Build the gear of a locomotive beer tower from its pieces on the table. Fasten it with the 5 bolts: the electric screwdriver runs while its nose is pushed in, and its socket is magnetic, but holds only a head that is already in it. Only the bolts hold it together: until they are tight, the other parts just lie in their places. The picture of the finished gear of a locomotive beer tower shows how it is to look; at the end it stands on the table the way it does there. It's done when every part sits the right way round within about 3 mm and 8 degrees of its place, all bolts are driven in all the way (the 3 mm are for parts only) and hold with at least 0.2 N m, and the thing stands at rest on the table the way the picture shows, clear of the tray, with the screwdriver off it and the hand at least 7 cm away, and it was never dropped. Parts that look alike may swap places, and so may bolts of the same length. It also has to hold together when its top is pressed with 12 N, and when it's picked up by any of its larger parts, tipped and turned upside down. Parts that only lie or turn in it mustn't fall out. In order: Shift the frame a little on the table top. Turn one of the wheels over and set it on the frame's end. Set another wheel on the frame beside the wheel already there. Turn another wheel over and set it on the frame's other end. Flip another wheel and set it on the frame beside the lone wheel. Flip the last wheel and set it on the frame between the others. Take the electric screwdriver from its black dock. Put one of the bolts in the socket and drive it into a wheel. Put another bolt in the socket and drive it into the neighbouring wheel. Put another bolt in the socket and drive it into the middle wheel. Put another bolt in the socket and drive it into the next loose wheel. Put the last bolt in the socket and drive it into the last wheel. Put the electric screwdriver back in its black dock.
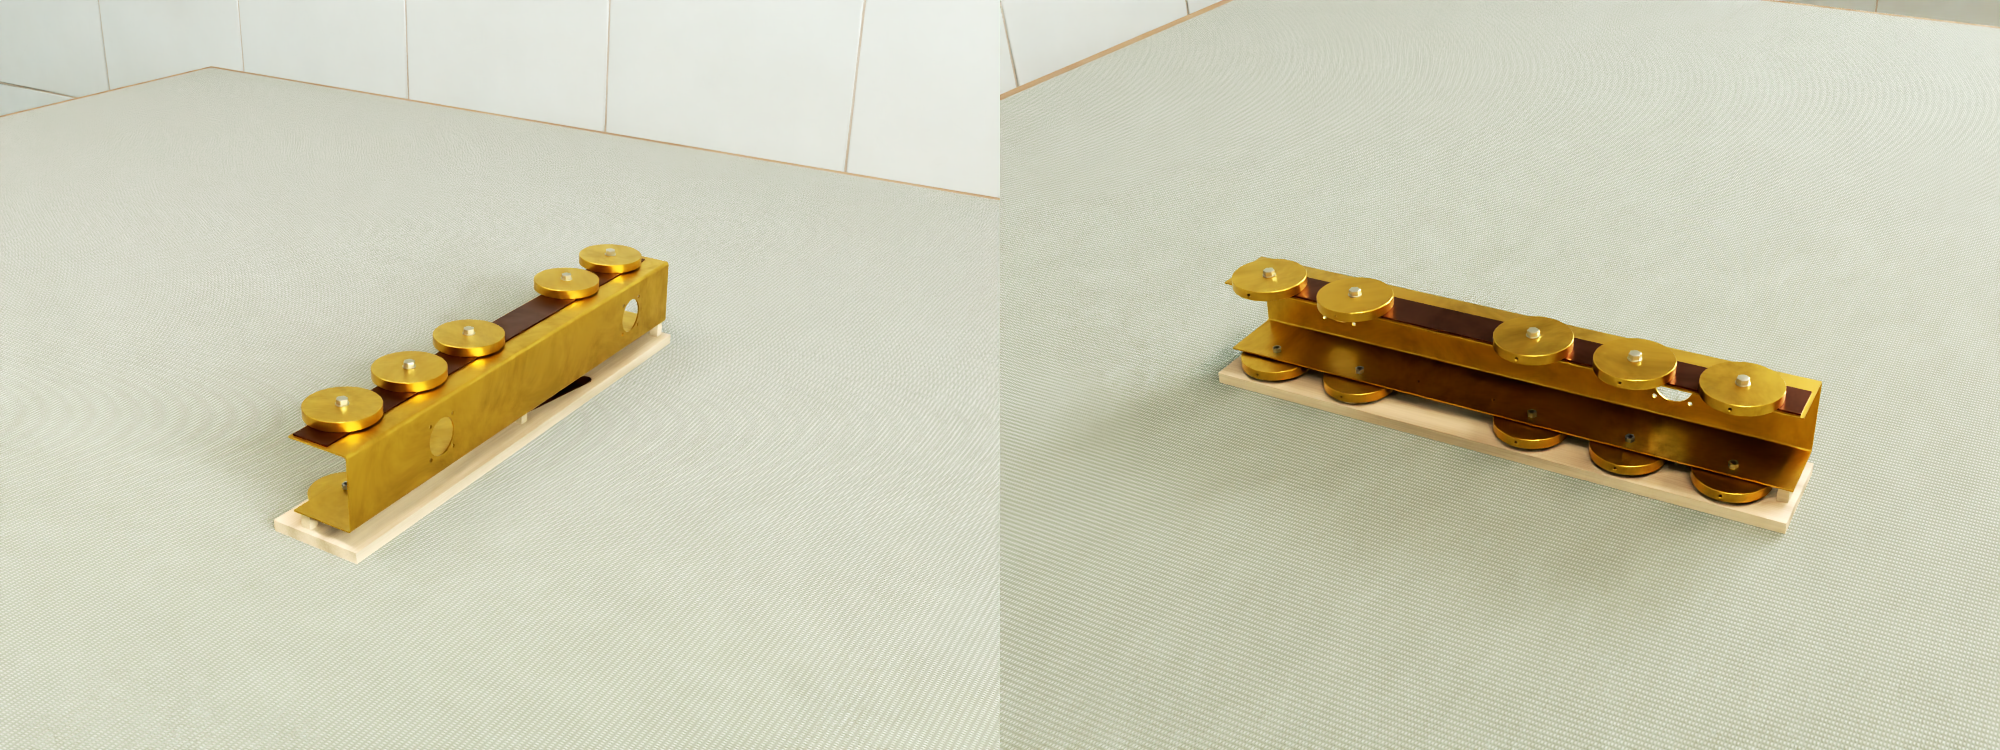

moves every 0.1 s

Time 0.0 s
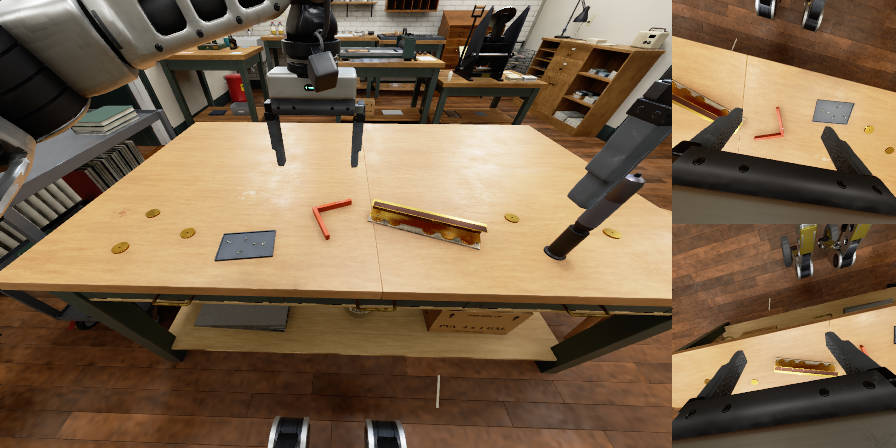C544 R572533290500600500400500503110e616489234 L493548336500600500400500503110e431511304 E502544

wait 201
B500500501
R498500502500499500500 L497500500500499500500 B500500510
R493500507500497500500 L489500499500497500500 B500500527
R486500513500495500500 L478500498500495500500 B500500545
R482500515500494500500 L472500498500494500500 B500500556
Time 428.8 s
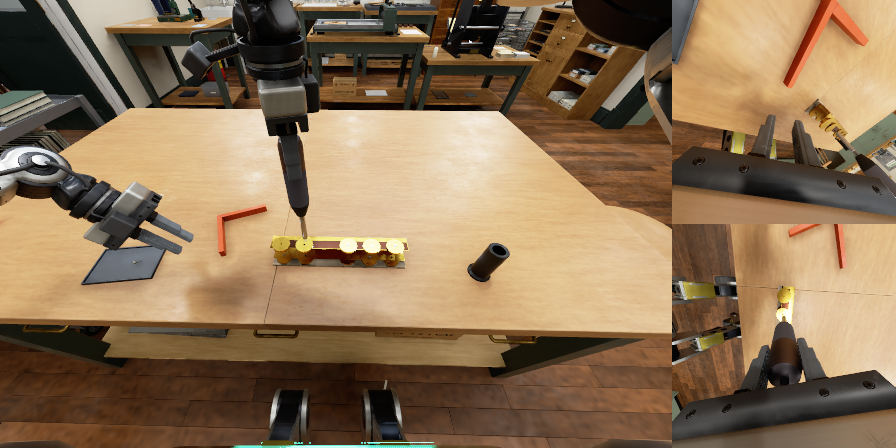C548 R483553326500600500474500597037e550497299 L422595320556583502569452554025e373527252 E500548

Re500497500 L472505503483473513497
L471506502483472513500e500500500
L471504503486471512500
L471506501487471512500
L471503503488470513500
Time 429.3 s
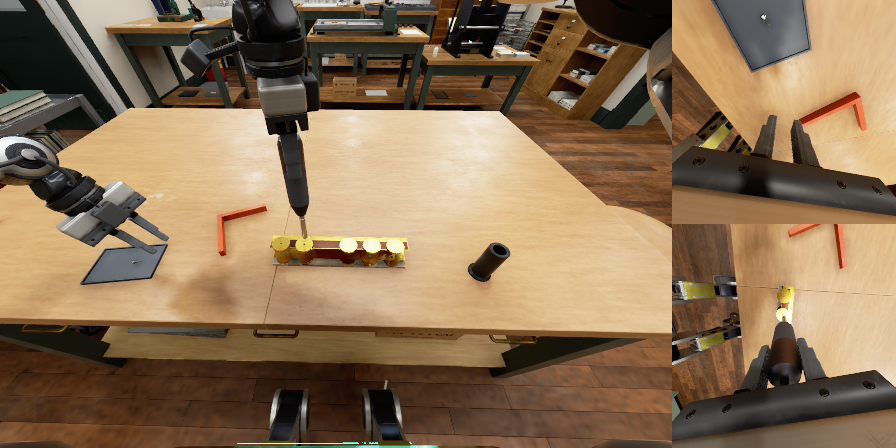C548 R483553326500600500474500597037e550496299 L406597321534594502536486592022e373526252 E500548

L471504503489469513500
L471504504491469513505
L471503503493469513500
L471503503495470513500e500503501
Re500497501 L472505502496471512500
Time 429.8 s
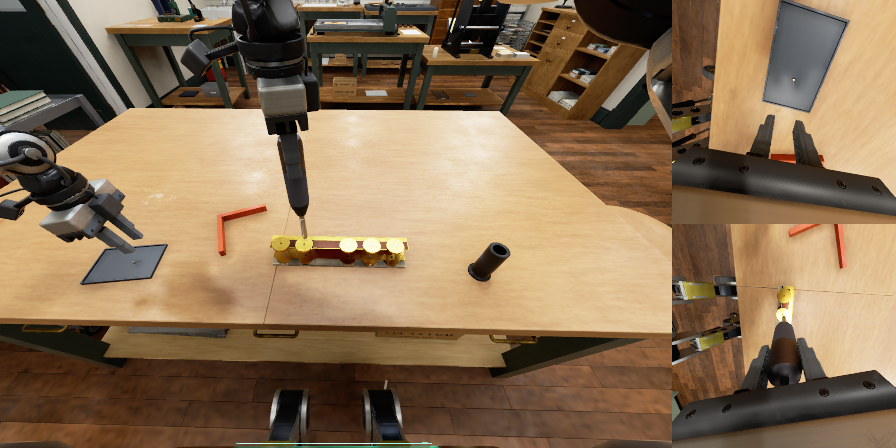C548 R483553326500600500474500597037e550496299 L390599323510600500482501598027e373525254 E500548

L477512501497475510500e501504504
Re500498501 L484517501499482507500
L490523501499489504500e502506507
Re500496500 L495522502500495502503
L499520500e501507505
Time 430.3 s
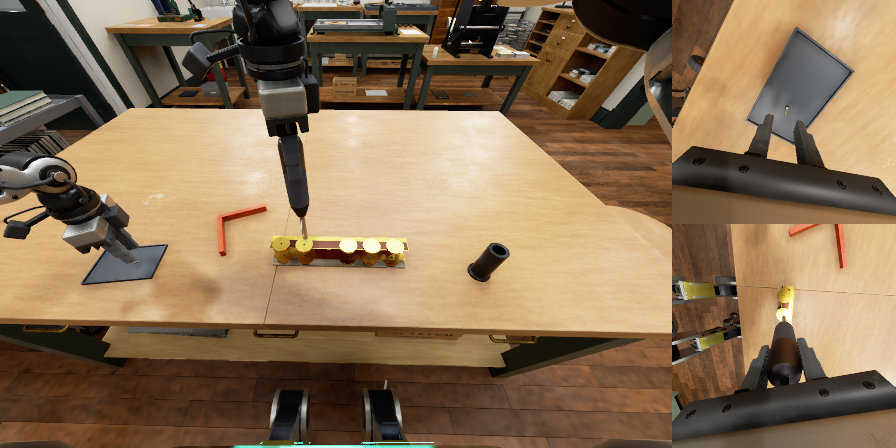C548 R483553326500600500474500597037e550497299 L384610323500600499458501591030e374527257 E500548

L501511501501500501494
L500506499
L500501500
hold
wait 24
R499499499
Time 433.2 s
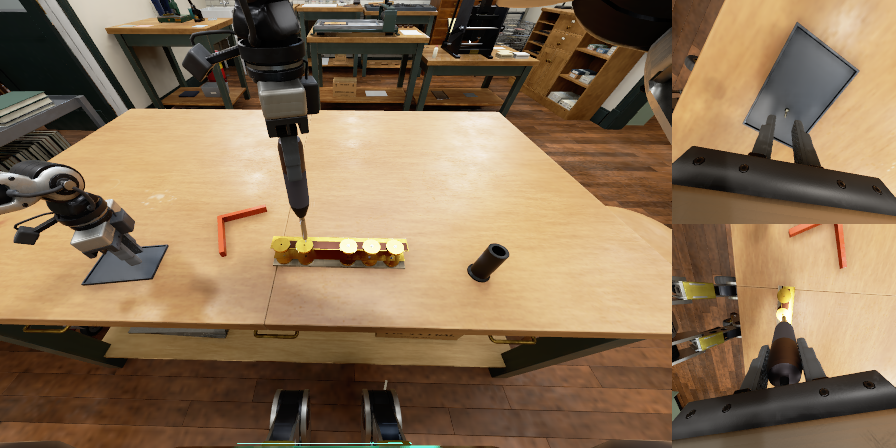C548 R483553326500600500474500597037e550496299 L384612323499600500459500591024e374528258 E500548

R499501499
R498502498
R498502498
R498502498
R499501499
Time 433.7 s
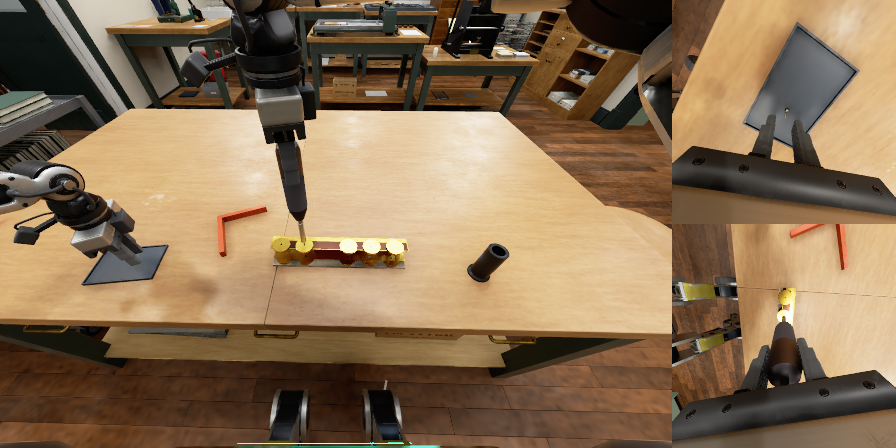C548 R482555325500600500474500597037e550497299 L384612323499600500459500591024e374528258 E500548

R499501500
R500500500
R500500499
hold
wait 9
R500499500
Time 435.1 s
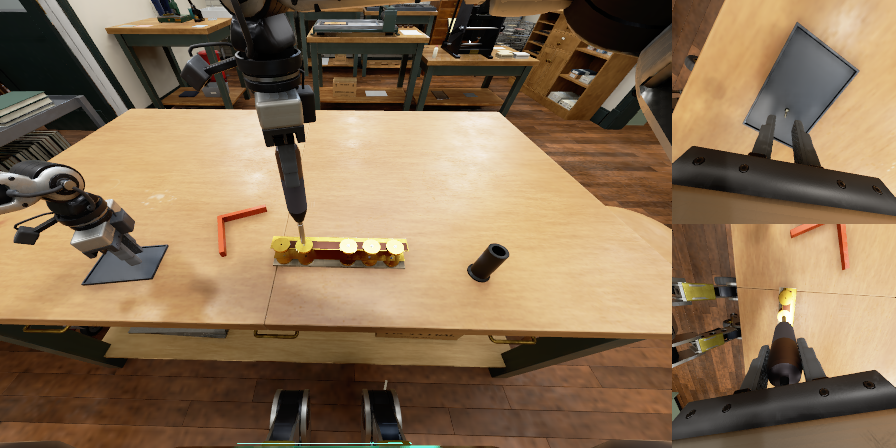C548 R482556325500600500474500597037e550497299 L384612323499600500459500591024e374528258 E500548

R500500501
R500501501
R500501501
R500501500
R500501500
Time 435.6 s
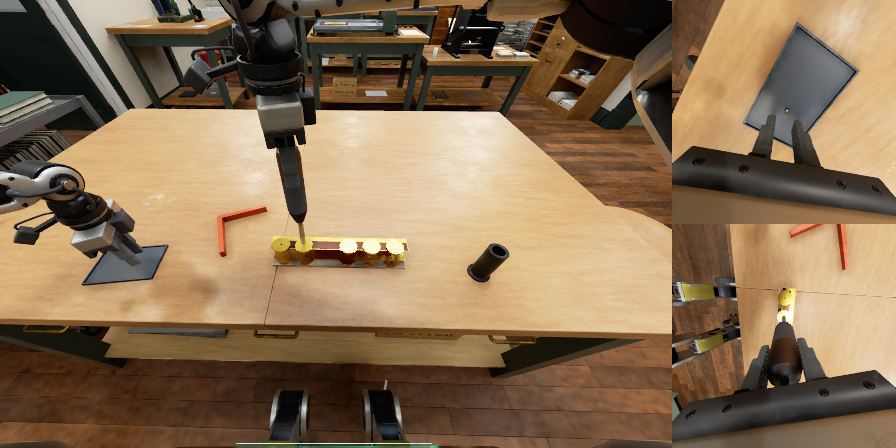C548 R482557325500600500474500597037e550498299 L384612323499600500459500591024e374528258 E500548

R499501500
R497500499
R496500498
R499500499
R502500500
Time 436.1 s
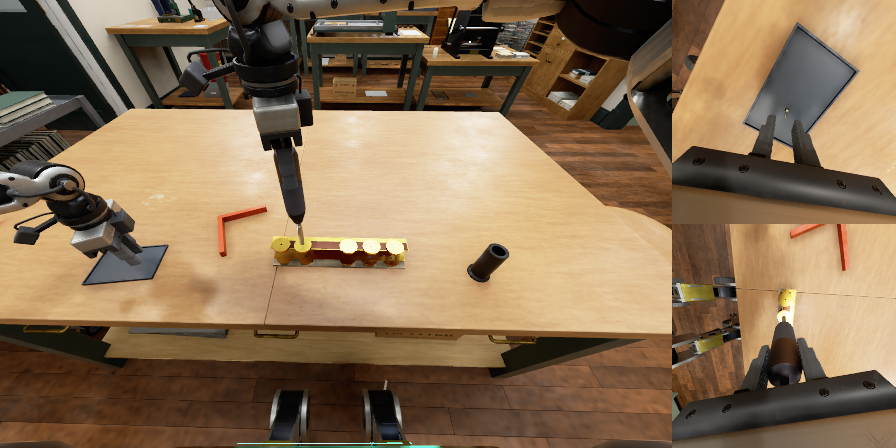C548 R481557325500600501474499597037e549498299 L384612324499600500459500591024e374528258 E500548

R504500500
R505500500
R502500501
R499499501
R496499501
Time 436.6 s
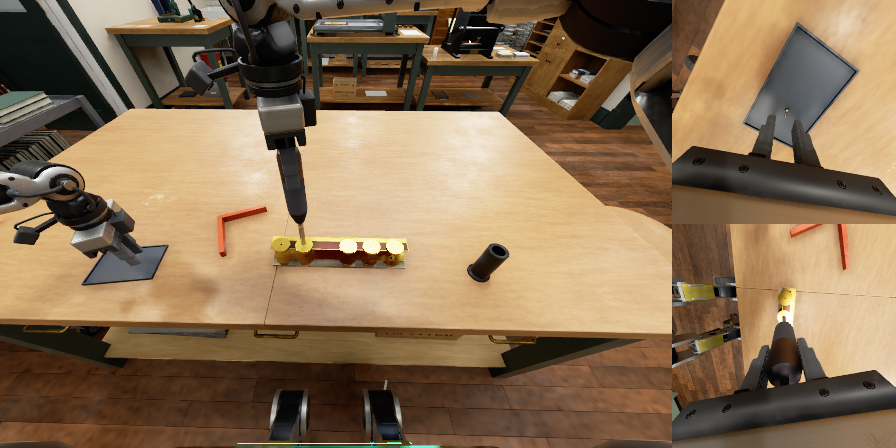C548 R482557325500600500474500597037e550498299 L384612323499600500459500591024e374528258 E500548

R495499501
R498499500
R501499499
hold
hold
